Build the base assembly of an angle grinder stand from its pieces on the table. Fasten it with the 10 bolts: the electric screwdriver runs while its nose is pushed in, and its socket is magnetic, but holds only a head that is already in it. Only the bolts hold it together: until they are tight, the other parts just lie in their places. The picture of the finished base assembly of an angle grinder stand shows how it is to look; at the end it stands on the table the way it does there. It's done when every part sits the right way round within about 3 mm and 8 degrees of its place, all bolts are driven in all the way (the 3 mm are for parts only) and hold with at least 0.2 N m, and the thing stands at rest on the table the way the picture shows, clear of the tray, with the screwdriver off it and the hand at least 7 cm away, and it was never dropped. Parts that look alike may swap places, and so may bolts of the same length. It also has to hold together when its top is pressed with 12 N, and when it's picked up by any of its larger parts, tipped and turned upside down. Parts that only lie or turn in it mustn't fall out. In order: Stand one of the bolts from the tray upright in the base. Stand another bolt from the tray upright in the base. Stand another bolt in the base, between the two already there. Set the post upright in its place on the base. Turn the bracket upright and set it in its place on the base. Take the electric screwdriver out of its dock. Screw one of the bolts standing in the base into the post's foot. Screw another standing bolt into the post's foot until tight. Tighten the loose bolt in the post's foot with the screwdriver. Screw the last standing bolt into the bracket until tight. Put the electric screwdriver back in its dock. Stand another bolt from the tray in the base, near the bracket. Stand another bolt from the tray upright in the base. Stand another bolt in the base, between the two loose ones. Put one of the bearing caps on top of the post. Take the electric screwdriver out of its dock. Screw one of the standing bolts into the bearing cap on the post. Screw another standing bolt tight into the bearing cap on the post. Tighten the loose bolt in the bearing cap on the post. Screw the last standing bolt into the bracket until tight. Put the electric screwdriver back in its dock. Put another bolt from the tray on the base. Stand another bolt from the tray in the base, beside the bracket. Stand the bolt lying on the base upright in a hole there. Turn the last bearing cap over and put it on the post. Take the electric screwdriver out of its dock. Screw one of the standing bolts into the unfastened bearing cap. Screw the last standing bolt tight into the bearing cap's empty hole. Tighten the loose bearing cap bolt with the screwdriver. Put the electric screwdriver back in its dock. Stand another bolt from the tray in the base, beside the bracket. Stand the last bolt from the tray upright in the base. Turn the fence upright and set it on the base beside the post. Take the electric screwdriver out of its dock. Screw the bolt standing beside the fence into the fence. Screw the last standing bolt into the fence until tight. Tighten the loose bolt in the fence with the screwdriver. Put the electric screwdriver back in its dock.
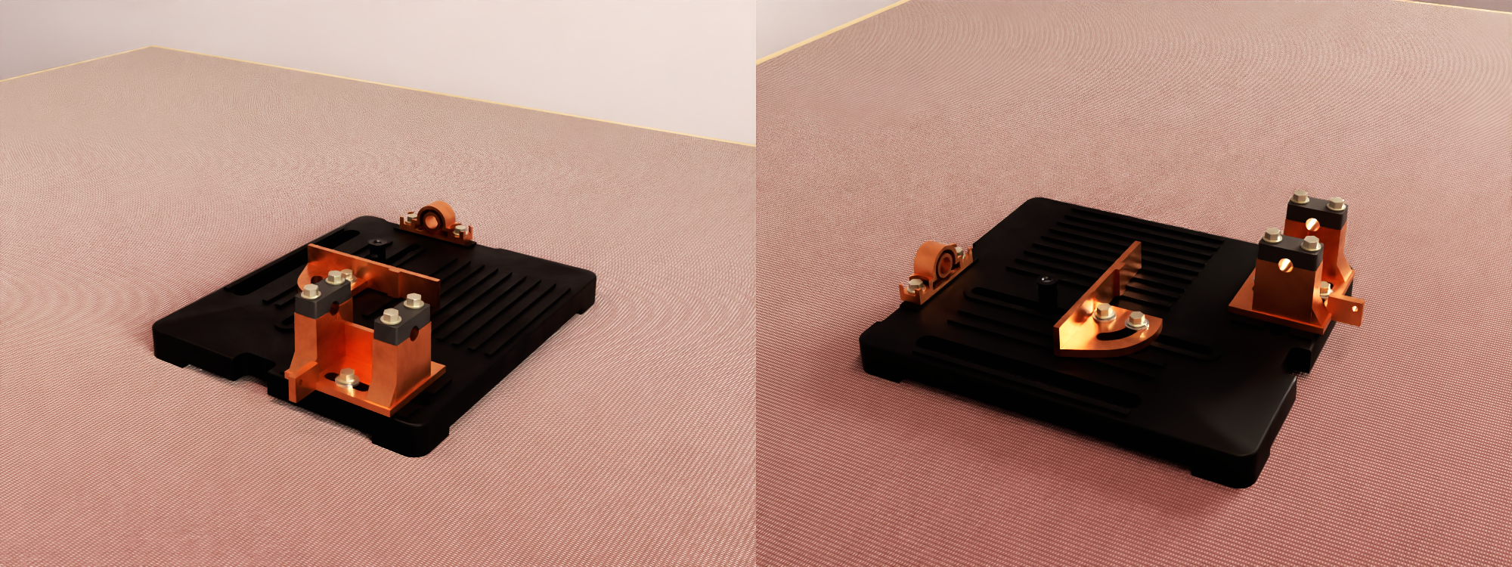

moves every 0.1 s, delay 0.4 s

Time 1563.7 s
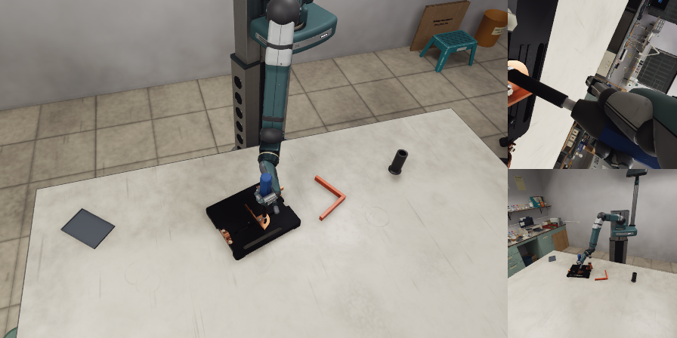C549 R499724408431539439567502426000t564596579i521532580m505528567e520621501

hold
hold
hold
hold
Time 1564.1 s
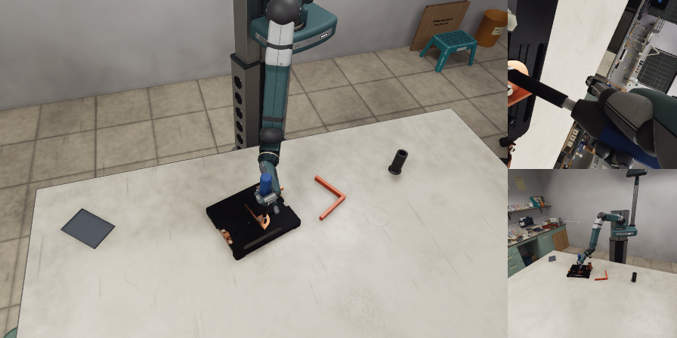C549 R499724408431539439567502426000t564596579i521531580m505528567e520621501

hold
hold
hold
hold
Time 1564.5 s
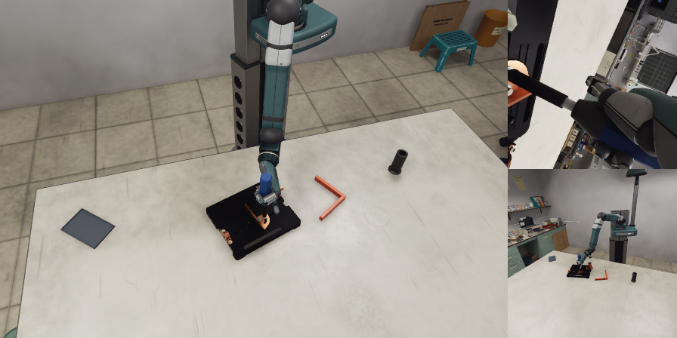C549 R499724408431539439567502426000t564596579i521531580m505528567e520621501

hold
hold
hold
hold
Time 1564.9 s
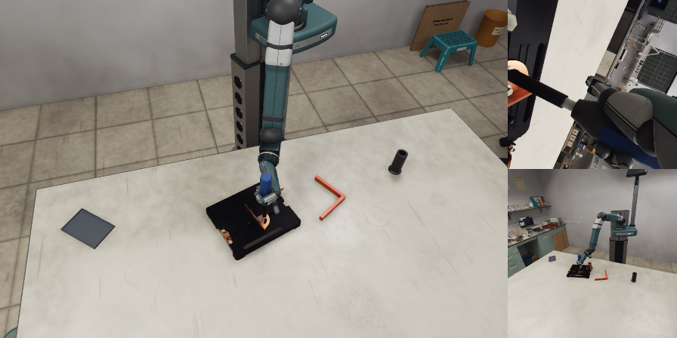C549 R499724408431539439567502426000t564596579i521531580m505528567e520621501

hold
R500503501
hold
R500504500
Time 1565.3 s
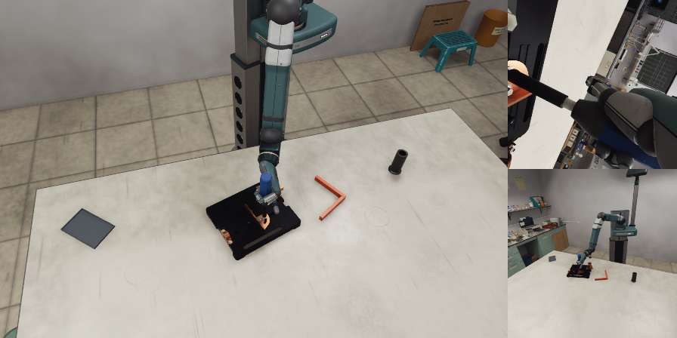C549 R499724408431539439567502426000t564596579i521531580m505528567e520621501

hold
hold
R499504501
hold
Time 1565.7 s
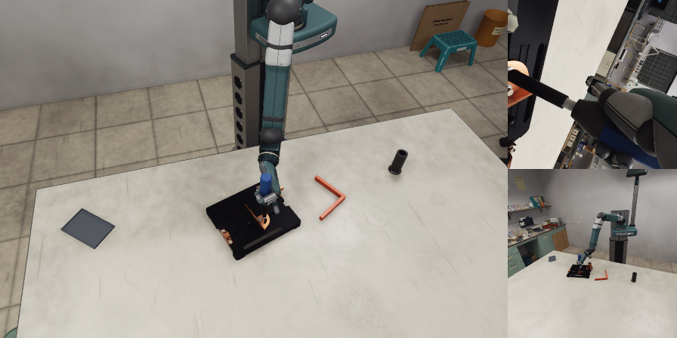C549 R499724408431539439567502426000t564596579i521531580m505528567e520621501

hold
hold
hold
hold
